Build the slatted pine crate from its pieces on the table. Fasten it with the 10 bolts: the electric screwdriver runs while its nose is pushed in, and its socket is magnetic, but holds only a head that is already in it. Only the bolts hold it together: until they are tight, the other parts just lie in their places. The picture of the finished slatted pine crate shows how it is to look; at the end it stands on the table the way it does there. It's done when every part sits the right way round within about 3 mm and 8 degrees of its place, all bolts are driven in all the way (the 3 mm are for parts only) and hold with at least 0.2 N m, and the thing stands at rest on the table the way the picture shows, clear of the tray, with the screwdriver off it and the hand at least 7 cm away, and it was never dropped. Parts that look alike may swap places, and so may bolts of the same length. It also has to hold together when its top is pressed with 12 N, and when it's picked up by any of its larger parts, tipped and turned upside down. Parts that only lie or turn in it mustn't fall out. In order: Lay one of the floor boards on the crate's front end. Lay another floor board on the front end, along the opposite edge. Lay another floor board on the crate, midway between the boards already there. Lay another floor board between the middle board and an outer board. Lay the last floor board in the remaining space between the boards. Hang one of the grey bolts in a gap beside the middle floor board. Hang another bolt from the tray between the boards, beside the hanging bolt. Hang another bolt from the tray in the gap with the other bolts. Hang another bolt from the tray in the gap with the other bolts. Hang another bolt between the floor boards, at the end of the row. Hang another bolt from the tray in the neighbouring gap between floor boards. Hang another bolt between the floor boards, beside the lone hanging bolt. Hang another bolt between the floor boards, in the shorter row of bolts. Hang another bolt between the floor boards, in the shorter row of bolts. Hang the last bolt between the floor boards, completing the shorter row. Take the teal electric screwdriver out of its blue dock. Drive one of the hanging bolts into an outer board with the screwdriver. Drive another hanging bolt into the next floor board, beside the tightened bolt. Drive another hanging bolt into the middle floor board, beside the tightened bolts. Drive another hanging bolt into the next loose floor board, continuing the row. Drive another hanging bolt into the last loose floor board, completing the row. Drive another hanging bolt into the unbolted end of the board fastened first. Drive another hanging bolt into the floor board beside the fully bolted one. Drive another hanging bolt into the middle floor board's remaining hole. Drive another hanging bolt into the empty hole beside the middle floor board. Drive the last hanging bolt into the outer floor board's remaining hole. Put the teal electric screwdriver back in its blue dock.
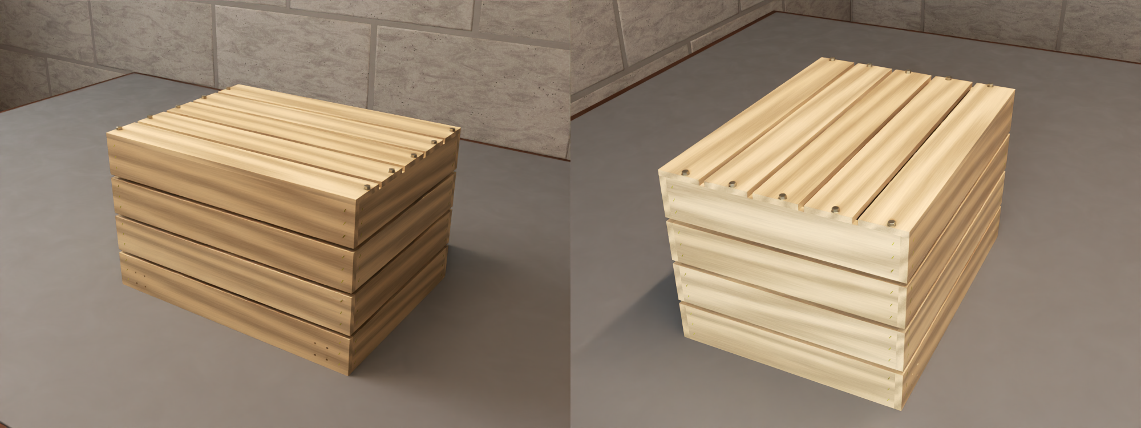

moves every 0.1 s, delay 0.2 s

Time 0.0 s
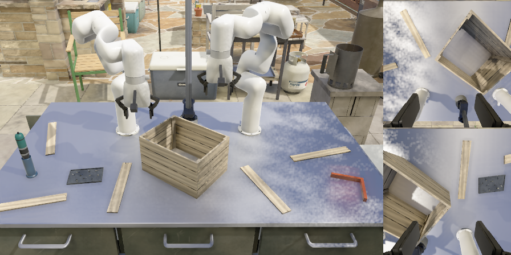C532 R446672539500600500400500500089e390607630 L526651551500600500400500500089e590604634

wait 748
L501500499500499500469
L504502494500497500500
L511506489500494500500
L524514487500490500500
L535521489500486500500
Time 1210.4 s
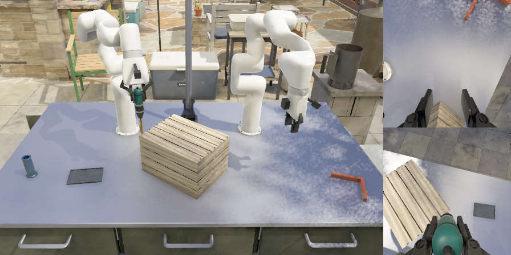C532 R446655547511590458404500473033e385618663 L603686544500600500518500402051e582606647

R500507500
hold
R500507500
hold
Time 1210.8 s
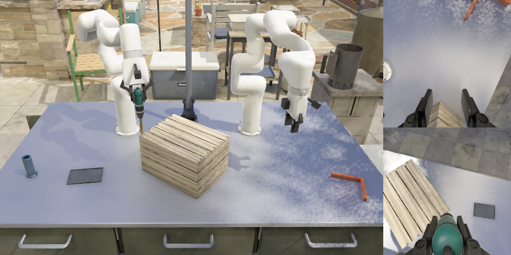C532 R446655547511590458404500473033e385618662 L603686544500600500518500402051e582606647

R500507501
hold
R500507500
hold
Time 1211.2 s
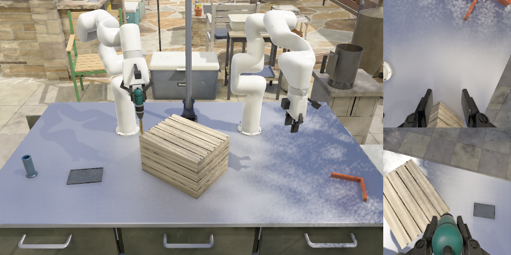C532 R446655547511590458404499473033e385618663 L603686544500600500518500402051e582606647

hold
R500507500
hold
hold
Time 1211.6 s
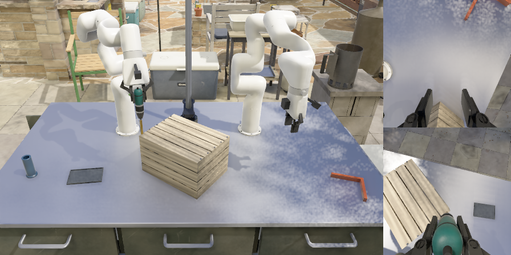C532 R446655547511590458404499473033e385618662 L603686544500600500518500402051e582606647

hold
R499507500
hold
hold
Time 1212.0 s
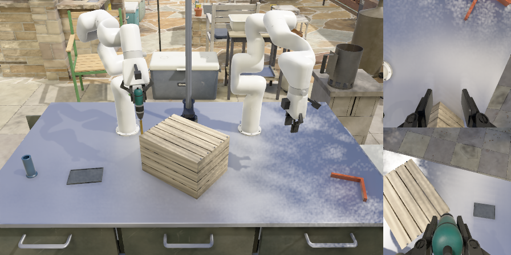C532 R446655547511590458404499473033e385618662 L603686544500600500518500402051e582606647

R500507500
hold
R500507500
R500508500
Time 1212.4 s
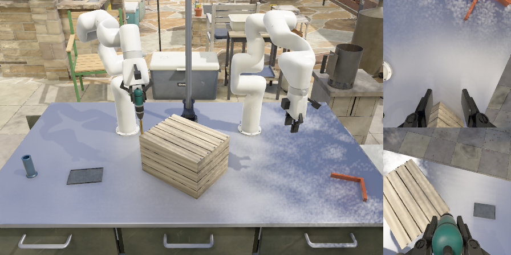C532 R446656547511590458404500473033e385618663 L603686544500600500518500402051e582606647

hold
hold
hold
hold
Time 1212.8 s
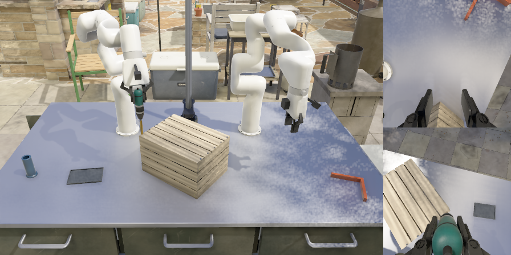C532 R446656547511590458404500473033e385618662 L603686544500600500518500402051e582606647

R499508500
hold
hold
hold
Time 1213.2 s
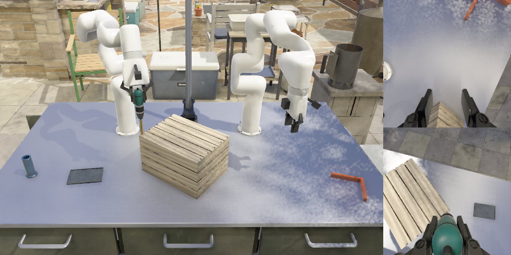C532 R446656547511590458404499472033e384618662 L603686544500600500518500402051e582606647

R500508500
hold
hold
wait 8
R500509500
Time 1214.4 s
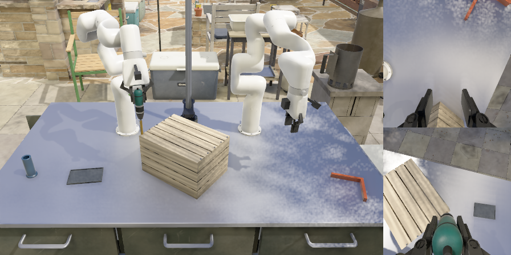C532 R446656547511590458404500473033e385618663 L603686544500600500518500402051e582606647

R500506500
R500501499
R499498500
R499499500
R499499500
R500498500
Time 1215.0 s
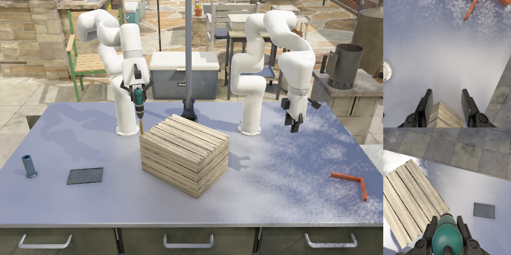C532 R446655547511590458404500473033e385618662 L603686544500600500518500402051e582606647

R500497501
R500495500
R500493500
R500491500
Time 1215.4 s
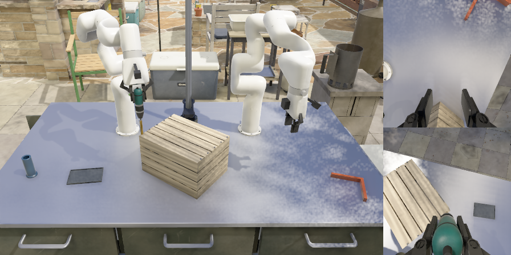C532 R446655547511590458404500473033e384618662 L603686544500600500518500402051e582606647

R500489500
R499492500
R488489499501503500500
R471489498502508500500
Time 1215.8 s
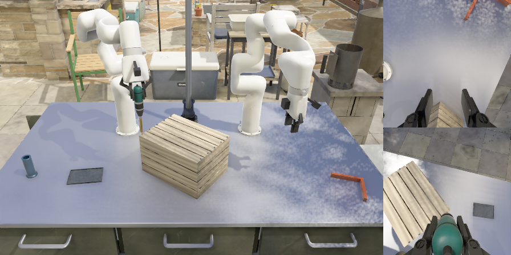C532 R446652547511590458404500474033e385617662 L603686544500600500518500402051e582606647

R456494496502511500500e505505512
R449499495502512500500
R443504494502513500500
R443506494502513500500
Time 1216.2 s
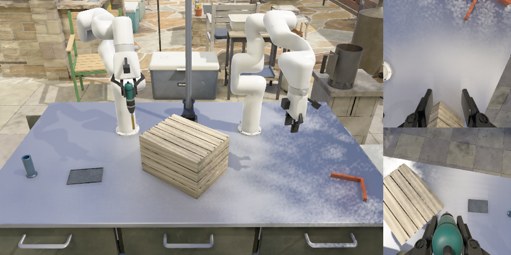C532 R435648546507591459401500483033e386618664 L603686544500600500518500402051e582606647

R440507494502514501500
R440507494501514501500
R443507495501513500500
R444507495501513500500
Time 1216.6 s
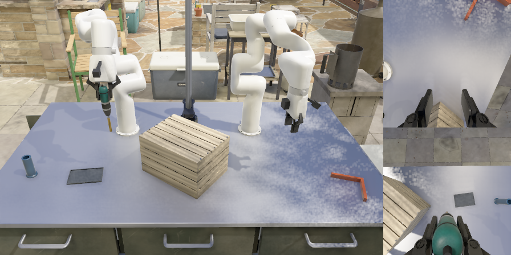C532 R410651543499592462400500503033e388620668 L603686544500600500518500402051e582606647

R444508495500514501500
R444509495500514501500e512493495
R446509495500513501500
R448508493499513501500
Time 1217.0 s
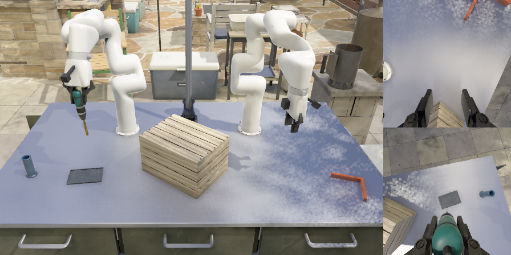C532 R384655541491593464403500523033e391619668 L603686544500600500518500402051e582606647

R448509493499513502500
R447509493499513502500
R447510494499513501500
R445510495498514501500
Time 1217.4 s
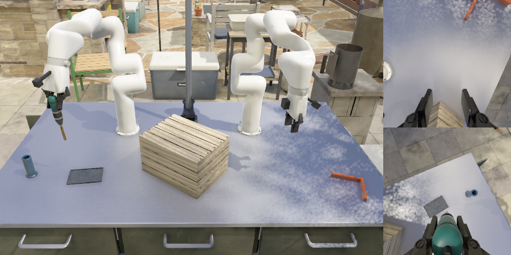C532 R361659539483593466409499542033e395614663 L603686544500600500518500402051e582606647

R446512496498514501500
R447513496498513502500
R452517496497511502500
R463519495497509502500
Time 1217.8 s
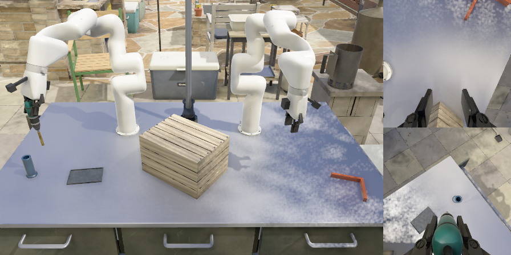C532 R337665537476592469420499560033e397609653 L603686544500600500518500402051e582606647

R477517496498507501500
R492510497499503501500
R500504499
hold
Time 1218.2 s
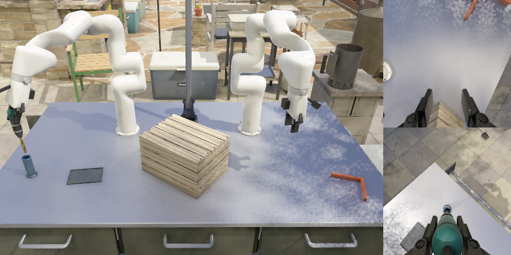C532 R320673536470591470429500571033e397606641 L603686544500600500518500402051e582606647

R501499499
hold
hold
hold
hold
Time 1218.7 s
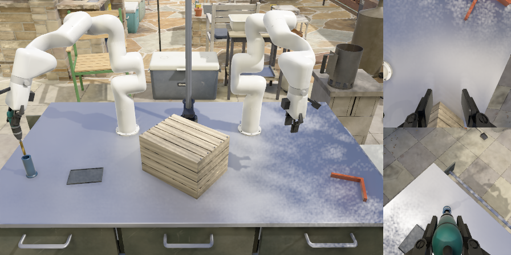C532 R320674536469590470430499571033e398606641 L603686544500600500518500402051e582606647

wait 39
R500501500
R501507500
R501515501
R501523501
R500526501
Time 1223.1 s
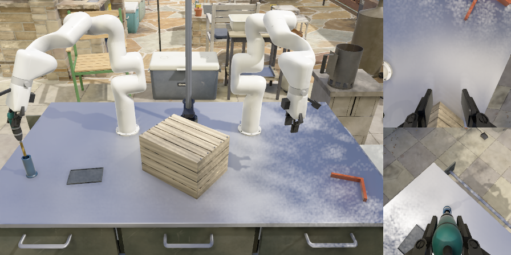C532 R320676536469590470430499571033e398606640 L603686544500600500518500402051e582606647

R501530502
R500529502
R501530501
R500528500
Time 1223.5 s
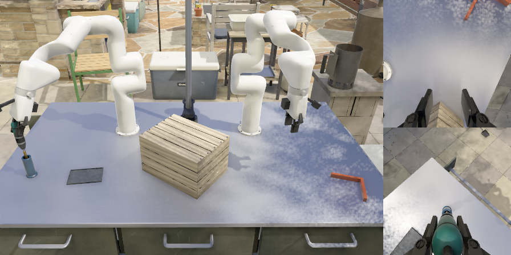C532 R320688536469590470430500571033e398605636 L603686544500600500518500402051e582606647

R499520499
R499513500
R499507500
R499504500
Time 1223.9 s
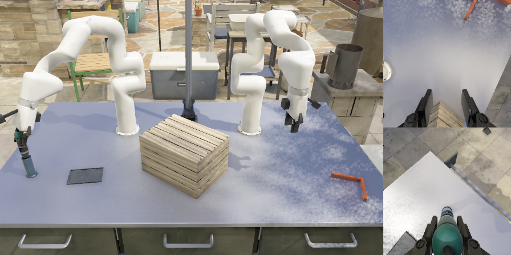C532 R320699536469590470430500571033e400604627 L603686544500600500517500402051e582606647

hold
R500502499500500500528
hold
hold
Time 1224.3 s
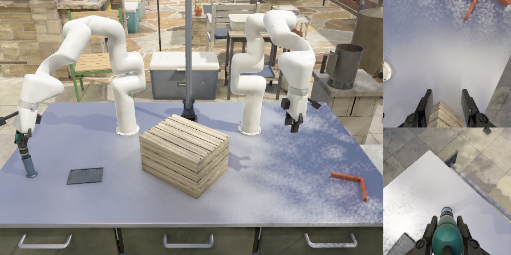C532 R320701536469590470430500571033e401604624 L603686544500600500518500402051e582606647

hold
hold
hold
R501498501
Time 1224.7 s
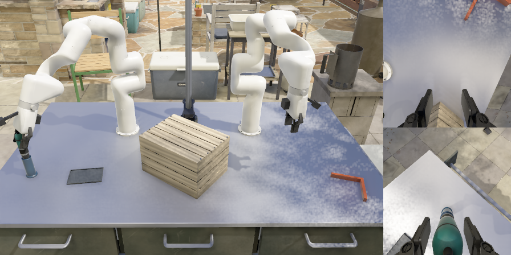C532 R320701536469590470430500571062e402604623 L603686544500600500518500402051e582606647

R503492504
R506483508
R509472510
R510466511
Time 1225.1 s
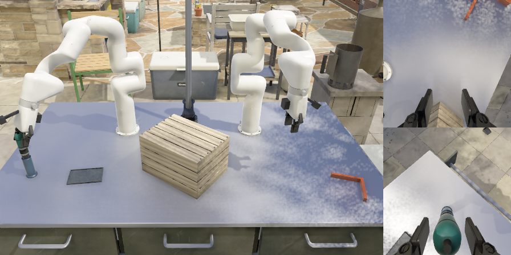C532 R321699537469590470430500571062e400604627 L603686544500600500517500402051e582606647

R507470510
R505481507
R504493503
R501497501
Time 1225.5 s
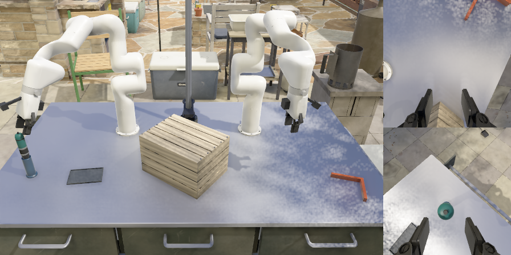C532 R324686541469590469430500571062e398607644 L603686544500600500518500402051e582606647

hold
hold
hold
hold
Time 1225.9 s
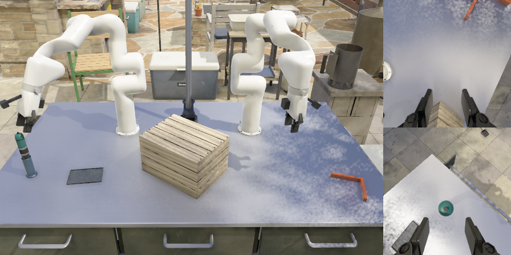C532 R325685542469590470430500571062e398607647 L603686544500600500517500402051e582606647

hold
hold
hold
hold
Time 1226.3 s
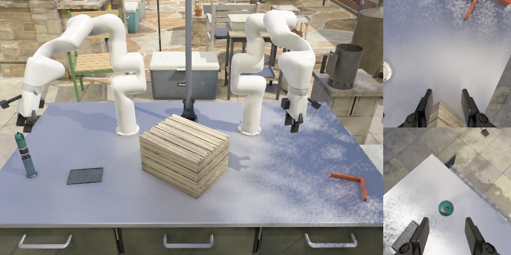C532 R325685542469590470430500571062e398607647 L603686544500600500517500402051e582606647

hold
hold
hold
hold
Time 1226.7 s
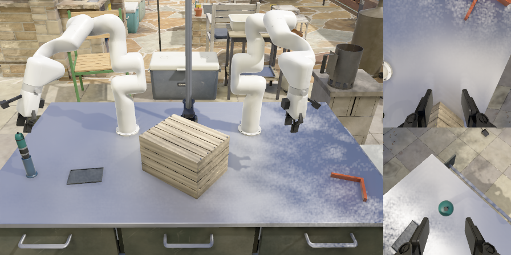C532 R325685542469590470430500571062e398607647 L603686544500600500518500402051e582606647

done
